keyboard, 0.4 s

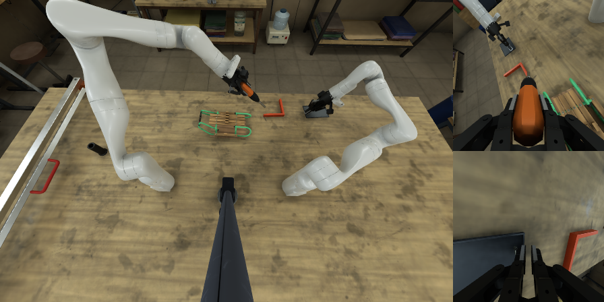R 519 766 616, -50 87 -6, -86 -50 -10, 9. L 92 551 577, 69 73 -1, -41 38 -82, 33. Camera 803, 0 91 41, 100 0 0

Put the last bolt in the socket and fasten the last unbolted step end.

R> d5 f1 e13 L> x10
